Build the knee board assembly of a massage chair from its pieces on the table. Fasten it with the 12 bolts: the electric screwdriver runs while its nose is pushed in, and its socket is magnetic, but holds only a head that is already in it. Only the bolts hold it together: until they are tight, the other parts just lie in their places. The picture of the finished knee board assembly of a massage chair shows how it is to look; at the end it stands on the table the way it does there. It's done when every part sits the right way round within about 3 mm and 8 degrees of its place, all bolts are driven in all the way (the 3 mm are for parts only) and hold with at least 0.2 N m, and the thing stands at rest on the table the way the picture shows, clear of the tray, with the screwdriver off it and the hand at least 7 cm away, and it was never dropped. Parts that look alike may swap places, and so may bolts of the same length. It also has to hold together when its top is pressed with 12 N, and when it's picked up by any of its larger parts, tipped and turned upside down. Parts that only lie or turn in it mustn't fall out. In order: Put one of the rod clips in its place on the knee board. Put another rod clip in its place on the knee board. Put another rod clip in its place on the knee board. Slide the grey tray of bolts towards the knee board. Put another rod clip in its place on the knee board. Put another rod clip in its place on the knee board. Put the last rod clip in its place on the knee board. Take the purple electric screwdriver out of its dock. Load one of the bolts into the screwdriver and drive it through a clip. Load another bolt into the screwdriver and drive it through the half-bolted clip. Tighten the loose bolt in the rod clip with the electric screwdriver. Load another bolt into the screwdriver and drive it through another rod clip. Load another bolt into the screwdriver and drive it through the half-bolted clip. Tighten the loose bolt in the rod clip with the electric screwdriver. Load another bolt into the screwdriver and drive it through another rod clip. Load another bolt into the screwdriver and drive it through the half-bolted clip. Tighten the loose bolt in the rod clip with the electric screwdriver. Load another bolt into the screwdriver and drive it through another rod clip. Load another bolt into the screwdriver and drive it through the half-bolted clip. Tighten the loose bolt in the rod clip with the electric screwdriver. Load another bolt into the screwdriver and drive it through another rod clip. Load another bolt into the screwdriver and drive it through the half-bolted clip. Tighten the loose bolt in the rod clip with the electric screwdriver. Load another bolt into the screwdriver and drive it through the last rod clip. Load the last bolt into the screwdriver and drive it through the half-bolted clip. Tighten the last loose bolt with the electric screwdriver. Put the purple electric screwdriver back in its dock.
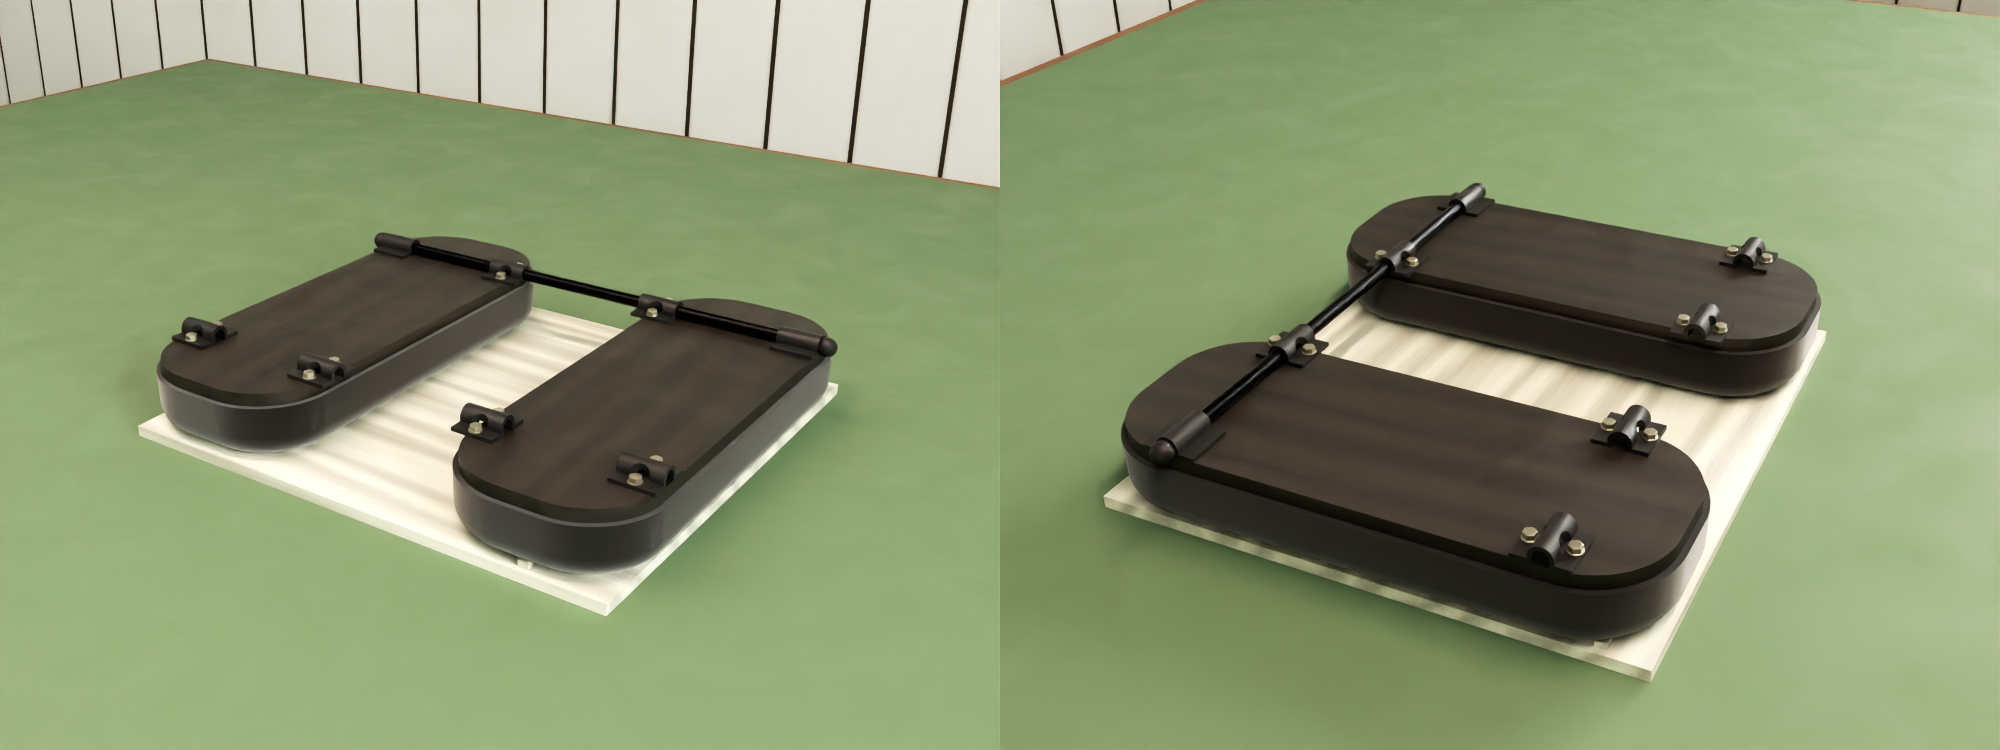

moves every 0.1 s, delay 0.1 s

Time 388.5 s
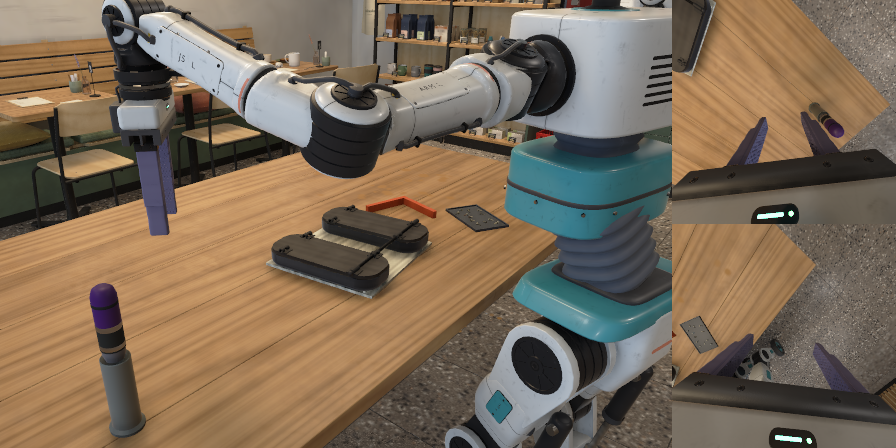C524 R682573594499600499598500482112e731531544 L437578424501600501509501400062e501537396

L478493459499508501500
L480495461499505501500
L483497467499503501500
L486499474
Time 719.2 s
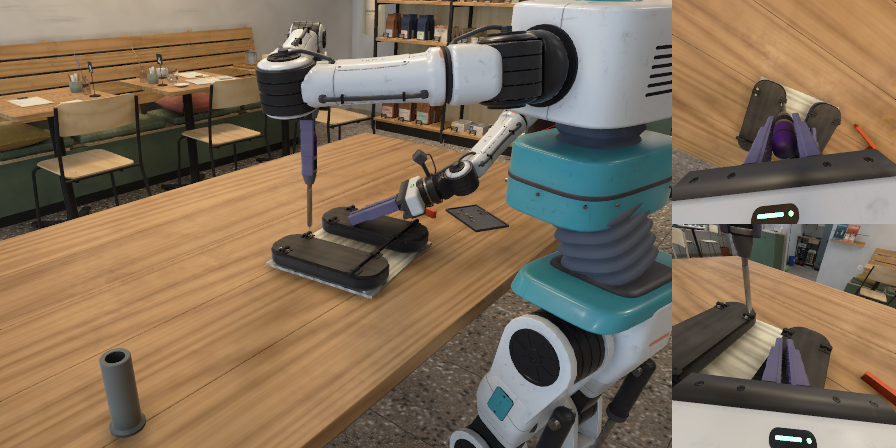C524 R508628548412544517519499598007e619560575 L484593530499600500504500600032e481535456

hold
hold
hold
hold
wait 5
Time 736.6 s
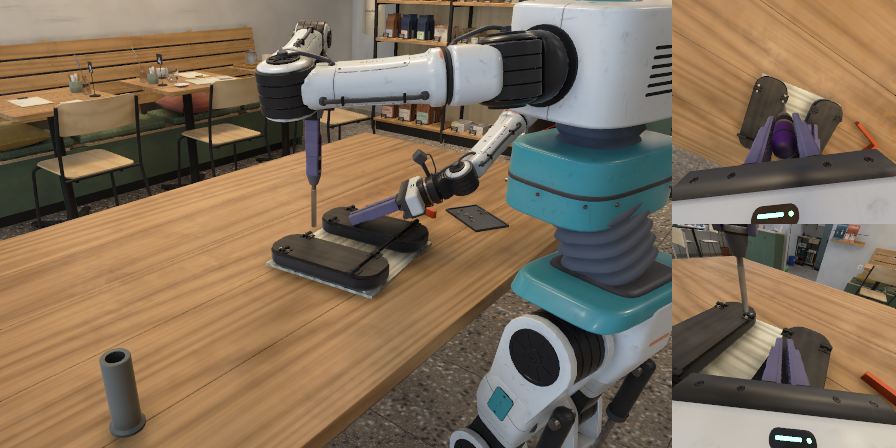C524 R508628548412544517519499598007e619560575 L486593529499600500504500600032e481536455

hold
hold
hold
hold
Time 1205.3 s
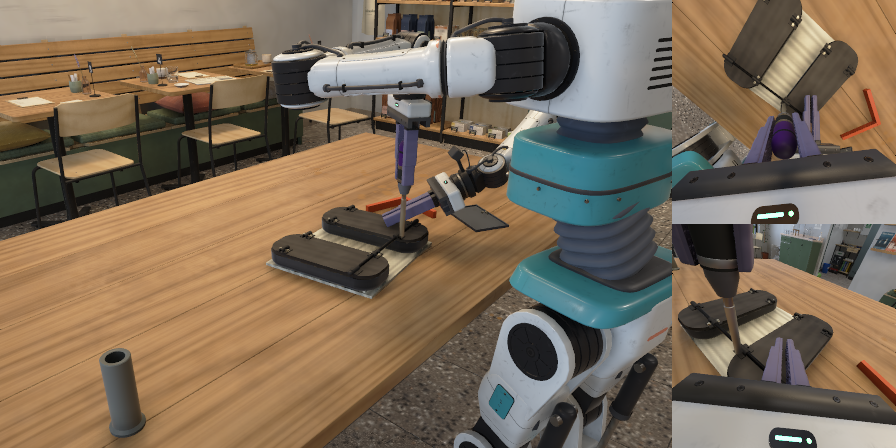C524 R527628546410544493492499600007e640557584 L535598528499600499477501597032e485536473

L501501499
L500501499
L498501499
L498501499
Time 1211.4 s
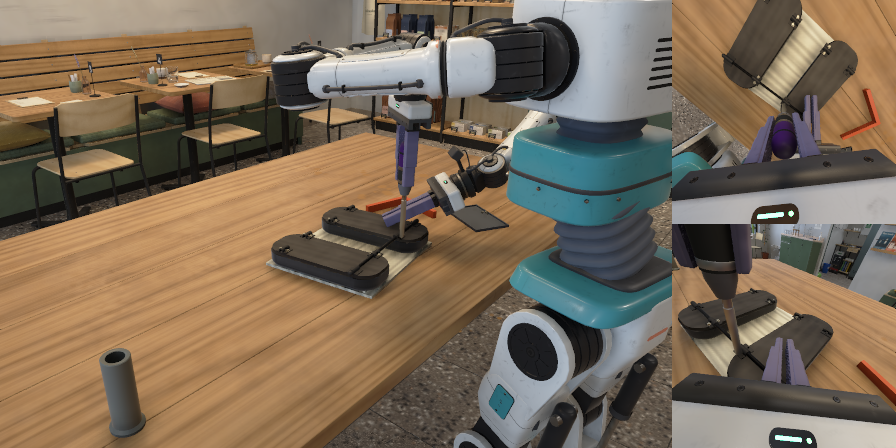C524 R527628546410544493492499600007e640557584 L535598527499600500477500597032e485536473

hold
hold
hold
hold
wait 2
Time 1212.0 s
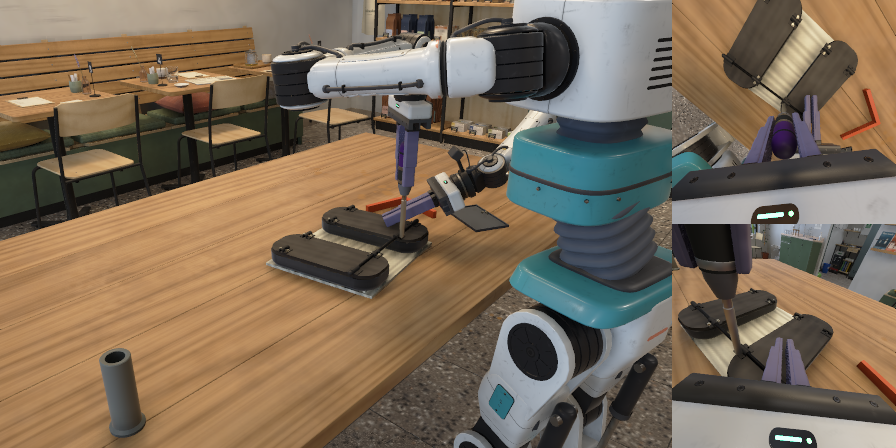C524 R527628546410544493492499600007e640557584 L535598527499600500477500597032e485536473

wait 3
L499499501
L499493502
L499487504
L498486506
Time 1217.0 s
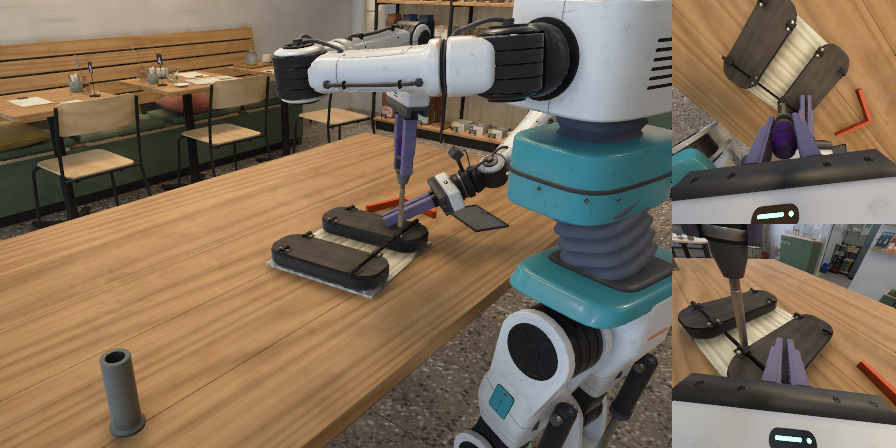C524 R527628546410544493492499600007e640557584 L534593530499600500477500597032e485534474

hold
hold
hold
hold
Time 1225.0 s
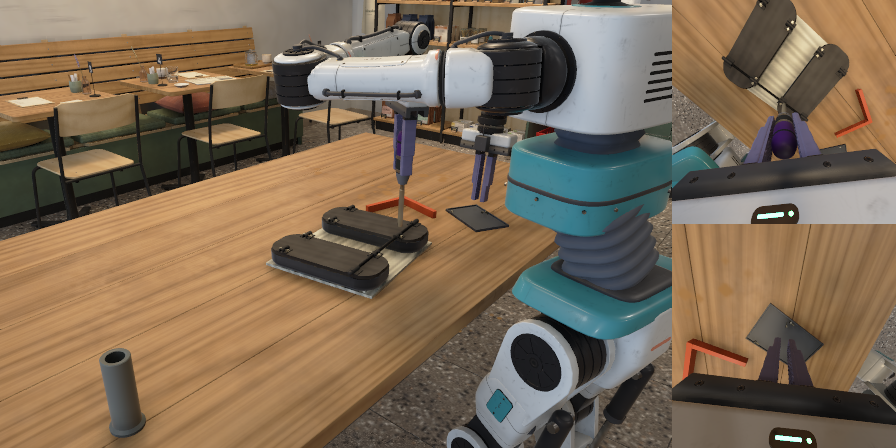C524 R591632585490599489573500432013e671550590 L534593530499600500477500597032e485536475

R503517502e504504499
R501511500
hold
hold
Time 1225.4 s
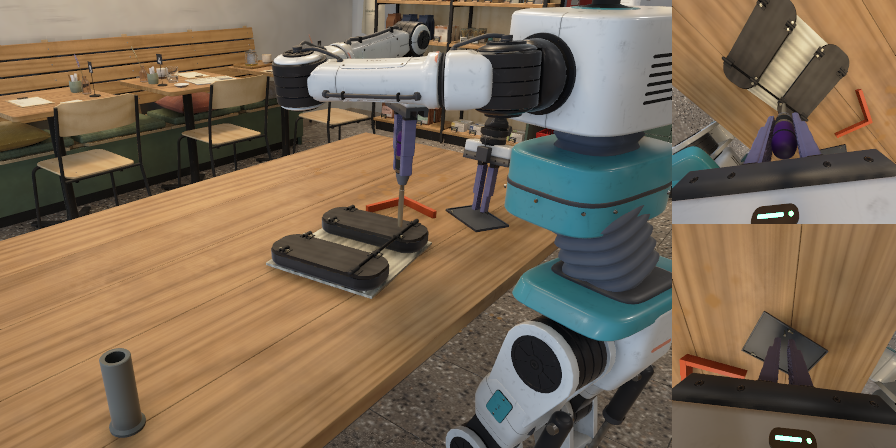C524 R592637585489599489571500429013e672551590 L534593530499600500477500597032e485536475

hold
hold
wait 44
R501501502500503501497
R503502505501507500500
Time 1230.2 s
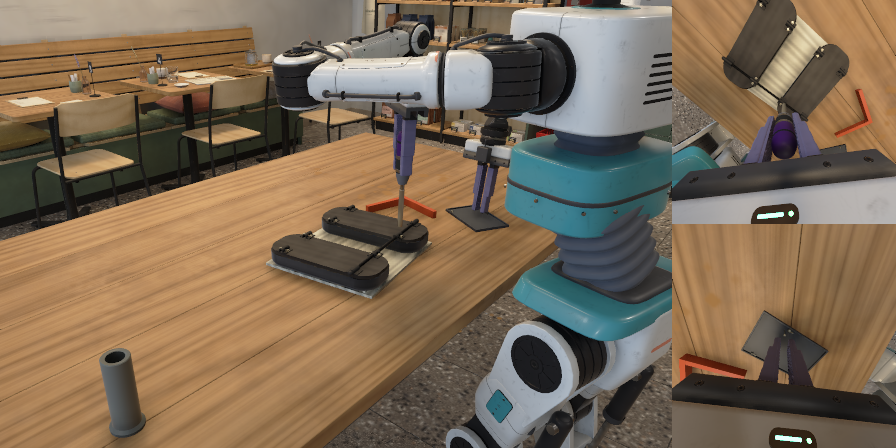C524 R592637585488599489569500428013e672551589 L534593530499600499477500597032e485536475

R504504505501507500506
R501507503501504500500
R500507501
hold
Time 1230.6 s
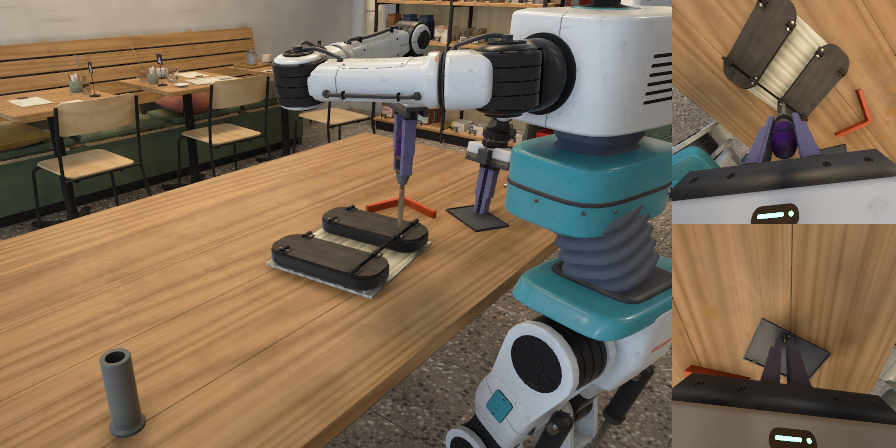C524 R593640587488599491564501423009e673552589 L534593530499600499477500597032e485536475

hold
R500501500500500500491
hold
hold
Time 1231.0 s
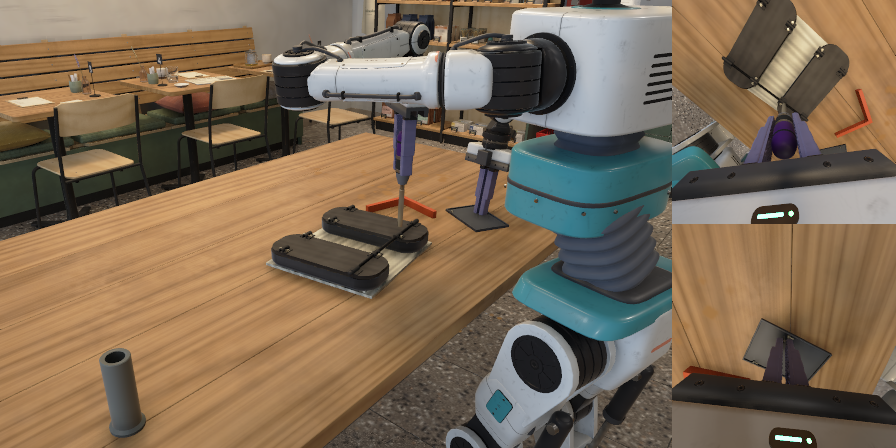C524 R593640587488599491564501423006e673552589 L534593530499600500477500597032e485536475

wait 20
R500500500
R498496500
R496492500
R490494499
R485499499
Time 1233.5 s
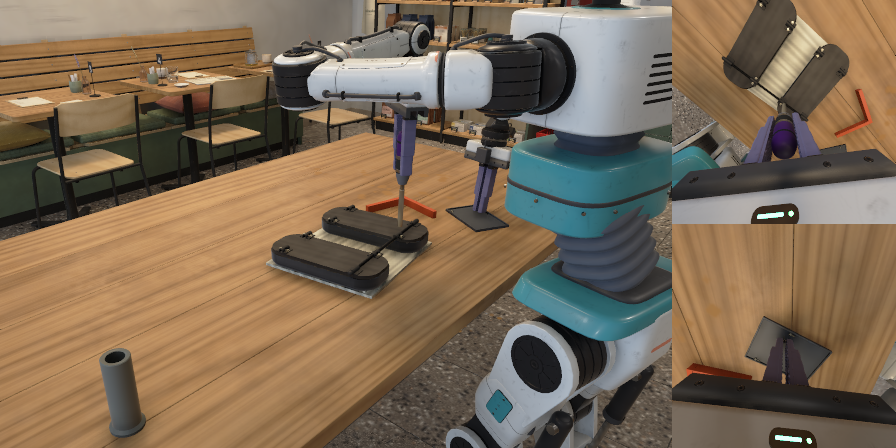C524 R591638587488599491564501424006e671552589 L534593530499600499477500597032e485536475

R488504500
R495507500500500500514
R500506500500500500504
hold
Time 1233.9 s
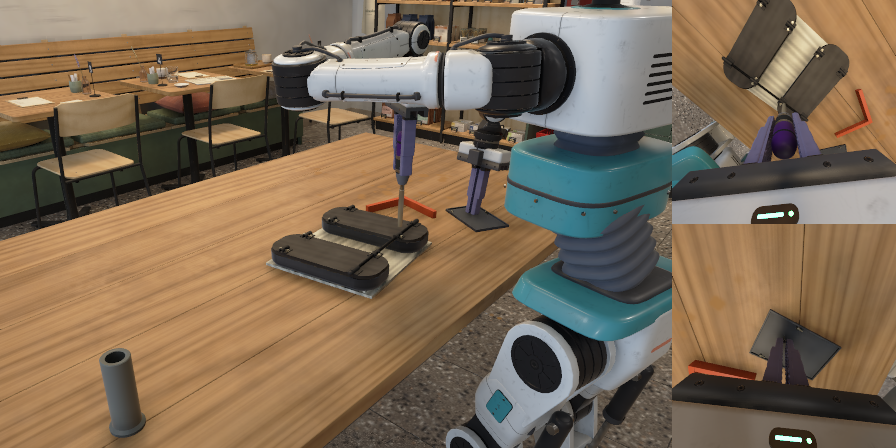C524 R588640587488599491564501423020e668553590 L534593530499600500477500597032e485536475

hold
hold
hold
hold
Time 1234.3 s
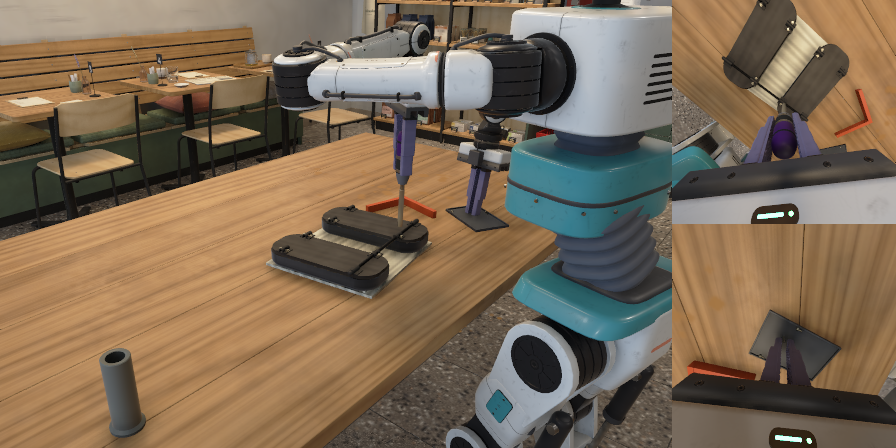C524 R588640586488599491564501424010e668553590 L534593530499600500477500597032e485536475

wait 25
R499499500500501500503
R499493500500503500503
R498488500500508500503
R498489501500518501503
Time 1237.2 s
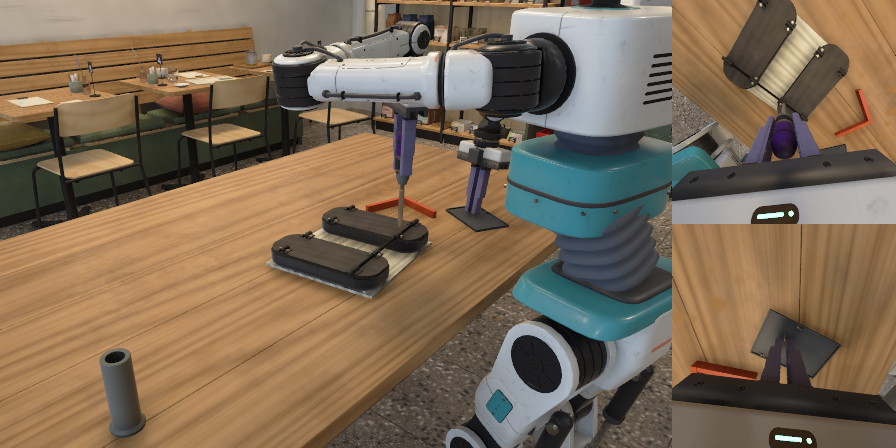C524 R587637586488599491560501420013e668552590 L534593530499600499477500597032e485536475

R498492503499527501496
R499494504499531501500e506497499
R500494504500532501500
R500494503500533501500
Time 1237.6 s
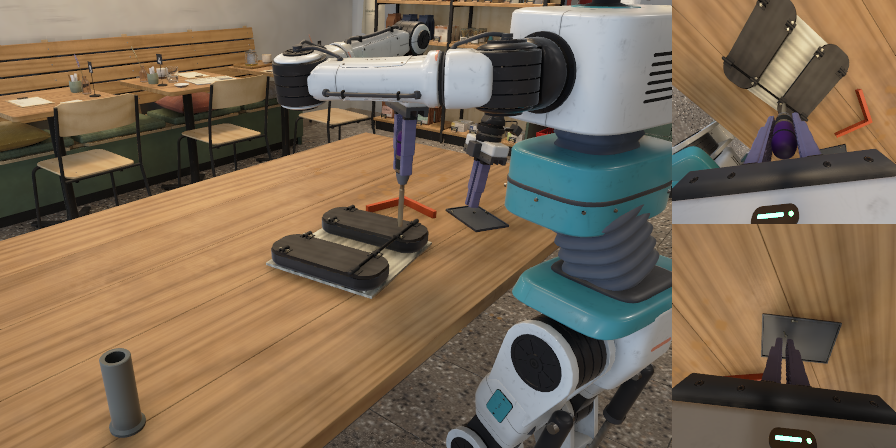C524 R587634588483599498520501402008e671552589 L534593530499600499477500597032e485536475

R501495503500533501500
R501494504500533501500
R501493503500533501500
R501493503500533501500
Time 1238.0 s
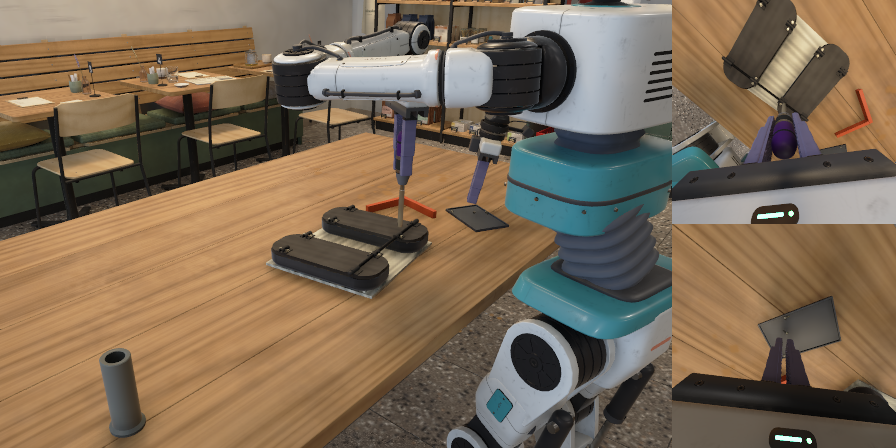C524 R587631590483598506470501405008e673553589 L534593530499600499477500597032e485536475

R501494503500533501500e497500501
R502495502500533501500
R502494503501533500500
R503495502501533500500
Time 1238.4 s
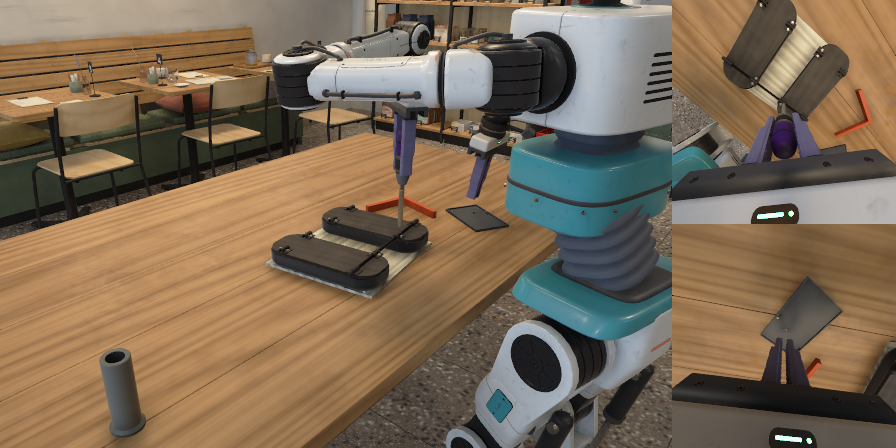C524 R588629591486598514433500426008e672553589 L534593530499600500477500597032e485536475

R503497502500533501500
R503501502501533501500
R503504502501534500500e488506500
R503506500501533500500
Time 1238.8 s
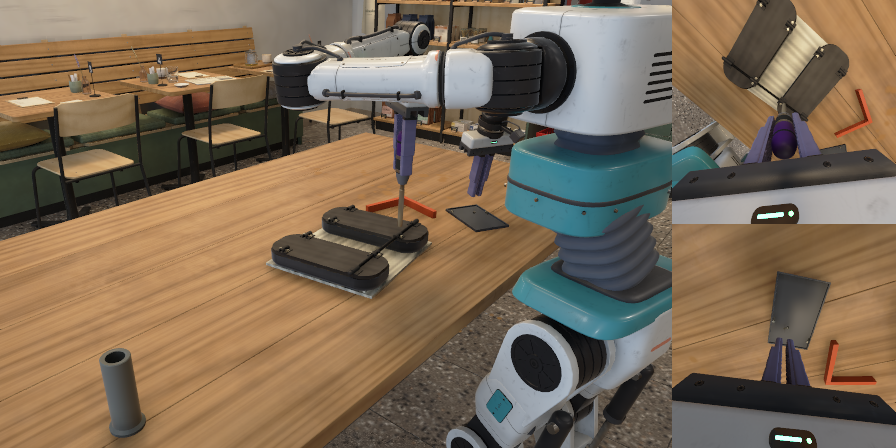C524 R589629592495598520403500474008e667557589 L534593530499600499477500597032e485536475

R503505501501533500500
R503505500501533500500
R503505499501532500500
R503506499501530500500
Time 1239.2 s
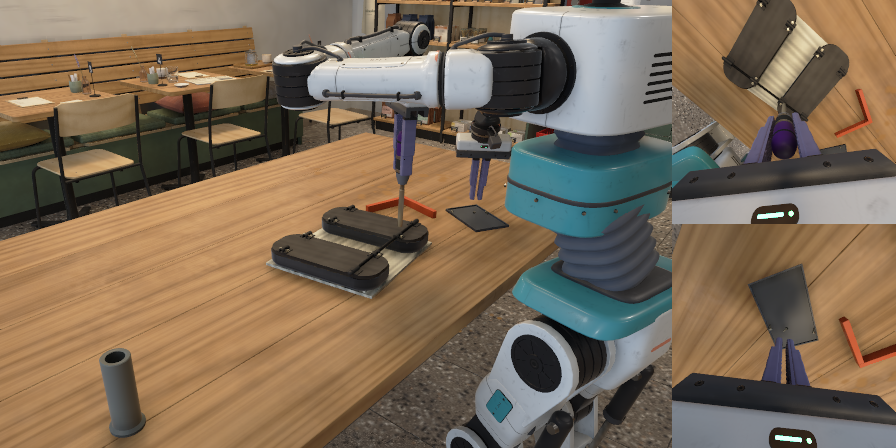C524 R591631592506597522403501523008e662561587 L534593530499600499477500597032e485536475

R503505500501527500500
R502505499501523500500e491504498
R502505499501518500500
R501507500500511500500
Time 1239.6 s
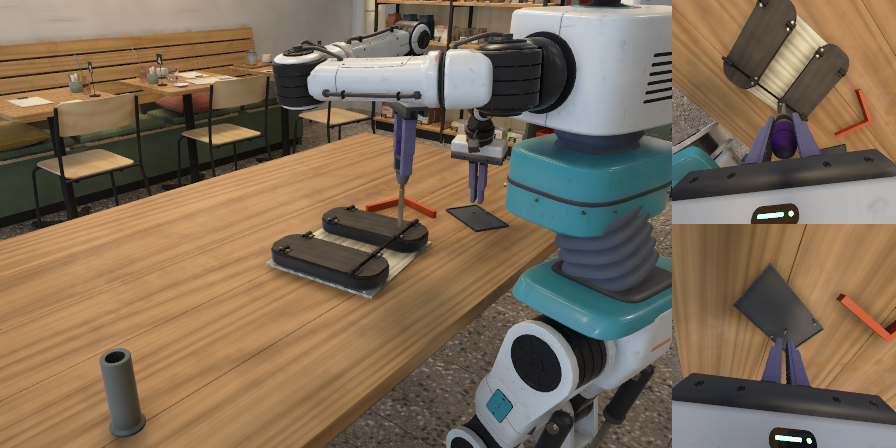C524 R592633592513597519417500556008e658564586 L534593530499600500477500597032e485536475

R501508500500505500500
R500505500500502500500
R500501499
hold
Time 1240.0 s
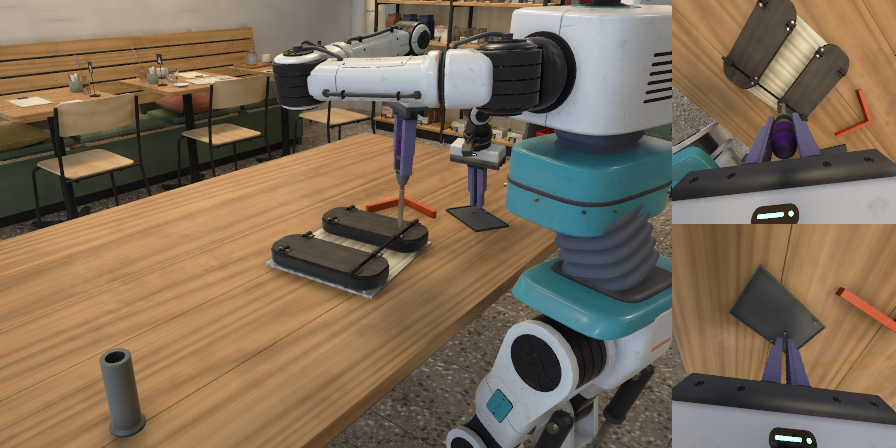C524 R592636592514597518420500560008e657565586 L534593530499600499477500597032e485536475

hold
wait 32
R500501500
R500505500
R500510500
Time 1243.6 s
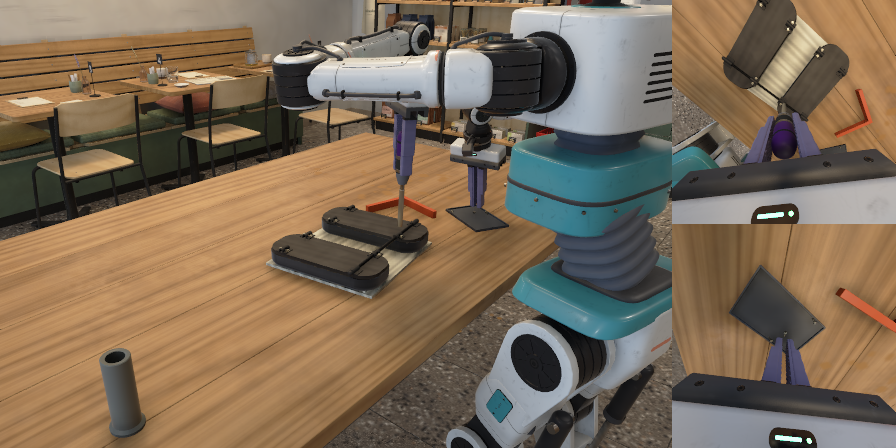C524 R592636592514597518420500560008e657565585 L534593530499600499477500597032e485536475

R500511499
R500508499
R500504500
hold
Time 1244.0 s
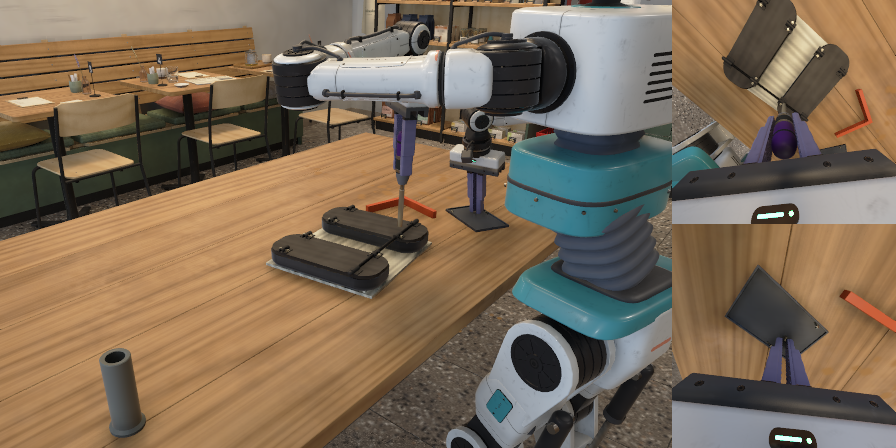C524 R592640592514597518420500560008e657567585 L534593530499600500477500597032e485536475

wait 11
R500501500500500500492
hold
hold
hold
hold
hold
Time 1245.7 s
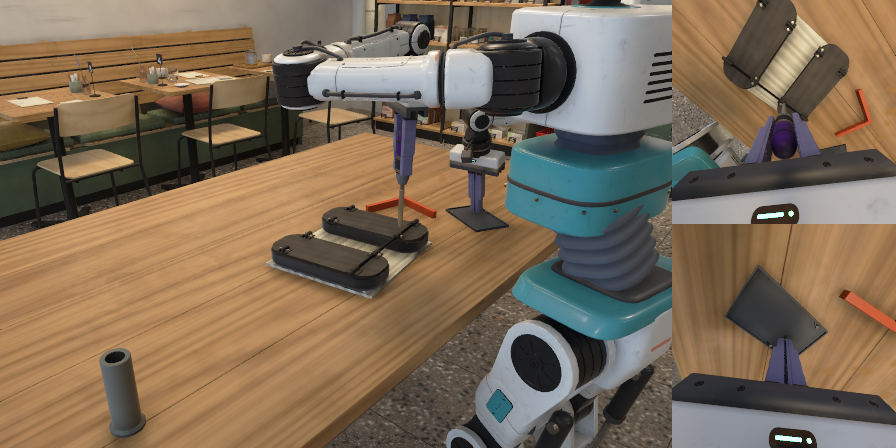C524 R592640592514597518420500560002e657567585 L534593530499600500477500597032e485536475

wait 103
R501497500
R500488500
R498477500498500502500
R497469498493499505500
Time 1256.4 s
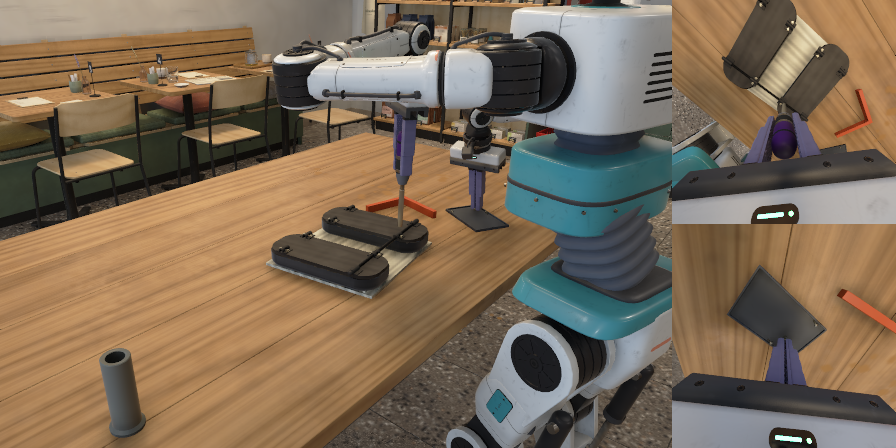C524 R592635592513598517420500559002e658565586 L534593530499600499477500597032e485536475

R495468497489499508500
R493471495486499509500
R491474494485499510500e513490504
R489476493485499510500
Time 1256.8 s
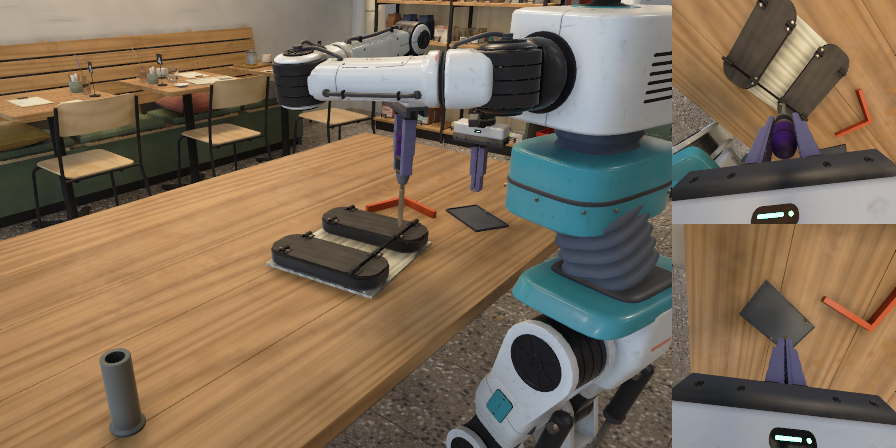C524 R589622590500600499419501558002e664560587 L534593530499600499477500597032e485536475

R487477491485499511500
R486479489485499511500
R485481489486498510500
R484483489486498510500
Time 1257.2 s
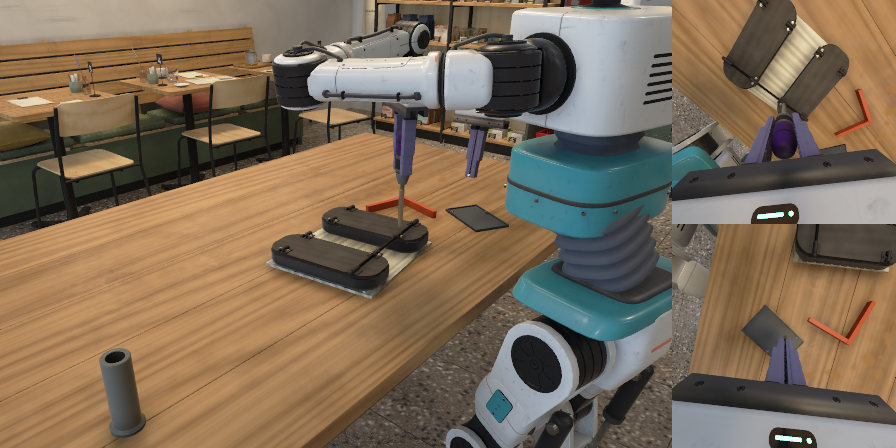C524 R584613586486597479418500557002e667560588 L534593530499600500477500597032e485536475

R483485487485499510500
R482486487485499510500
R481488487485499510500
R480490486485499510500
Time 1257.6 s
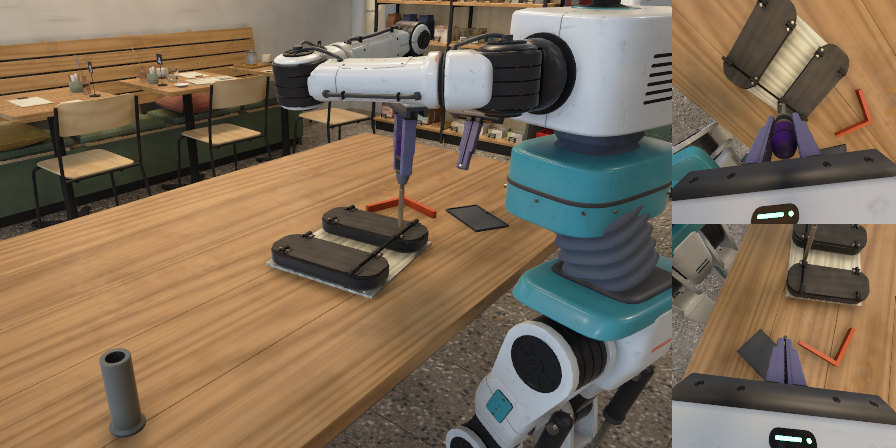C524 R576607581473587458416500555002e665562587 L534593530499600500477500597032e485536475

R480492486485499510500
R480493486485499510500
R479493486486499510500
R479495486486498510500
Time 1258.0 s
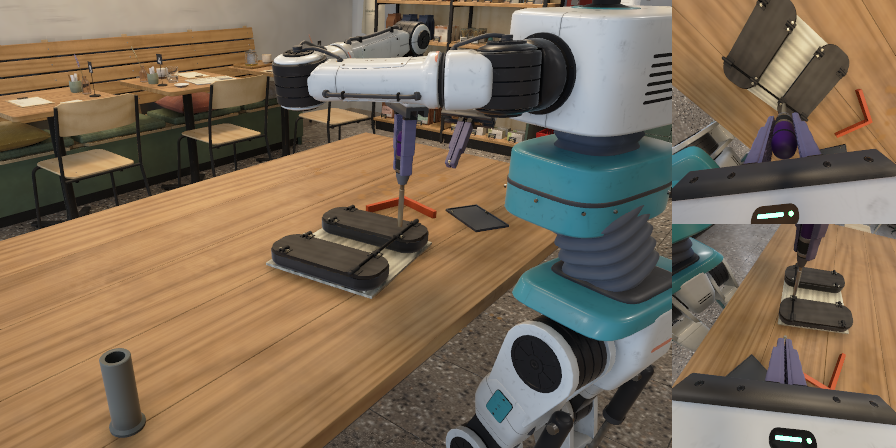C524 R566603574461568437415500553002e660568584 L534593530499600499477500597032e485536475

R478496485485498510500
R476498483485499509500
R471500480489499507500
R465504475494498504500
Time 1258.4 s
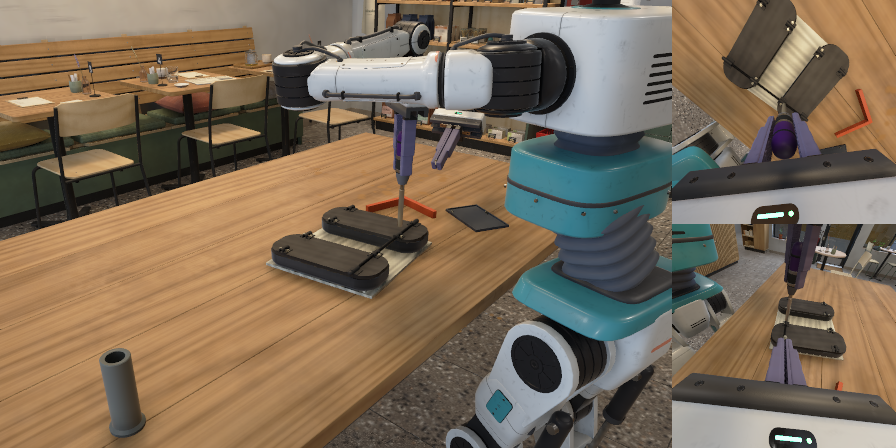C524 R555602566456548424414500550002e651574580 L534593530499600499477500597032e485536475

R460508471498497501500e465502492
R459512470500498500500
R462517472501498500500
R464524474501498500500
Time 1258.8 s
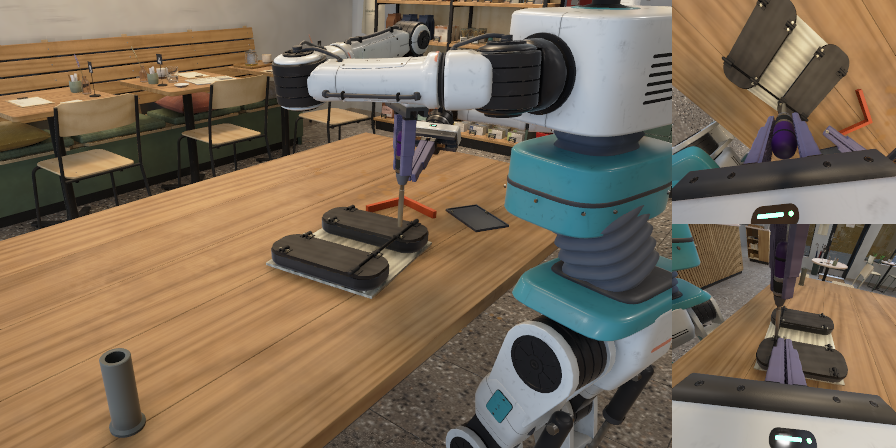C524 R538608553459545421411500546002e635575575 L534593530499600499477500597032e485536475

R469529478501498500500
R476534484501499500500
R485534491
R494531496501500500500
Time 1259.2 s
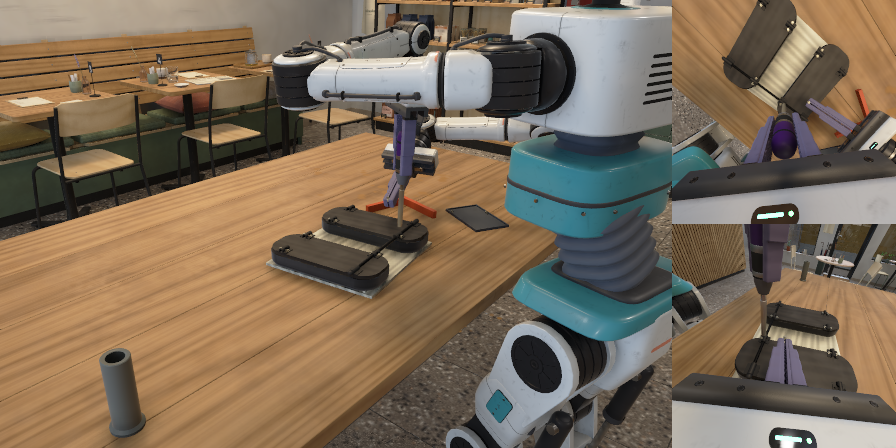C524 R527621546461545420410500544002e620576567 L534593530499600499477500597032e485536475

R499525499
R500518500
R500511501
hold
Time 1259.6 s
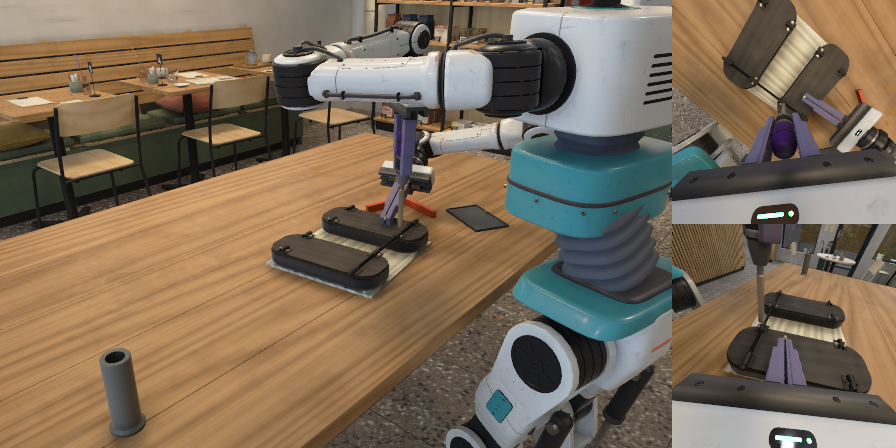C524 R527628545461545420410499544002e616575564 L534593530499600500477500597032e485536475

hold
hold
hold
hold
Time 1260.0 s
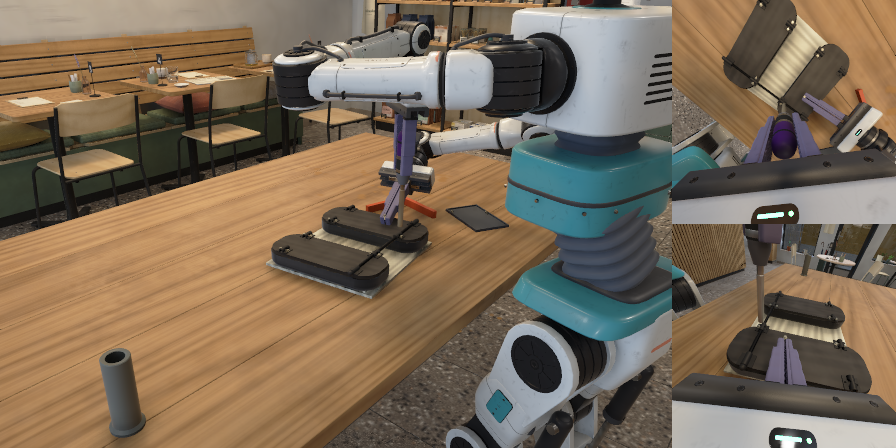C524 R527628545461545420410499544002e616575564 L534593530499600500477500597032e485536475

hold
hold
hold
hold
hold
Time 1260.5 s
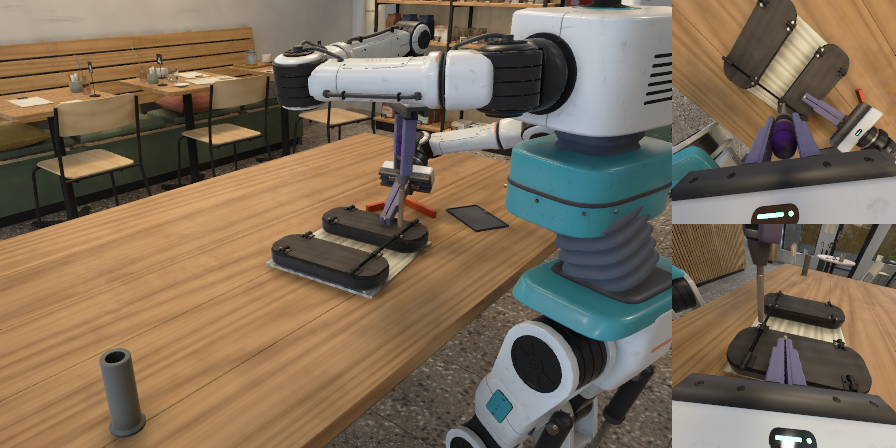C524 R527628545461545420410499544002e616575564 L534593530499600500477500597032e485536475

hold
hold
hold
hold
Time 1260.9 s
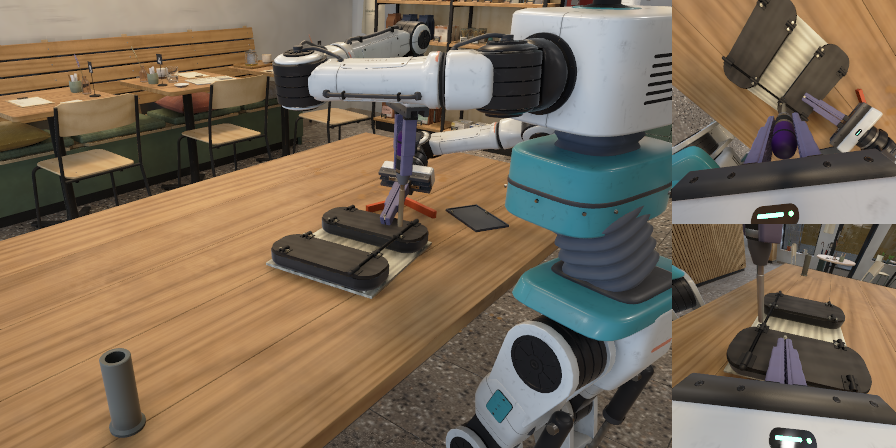C524 R527628545461545420410499544002e616575564 L534593530499600500477500597032e485536475

hold
hold
hold
hold
hold
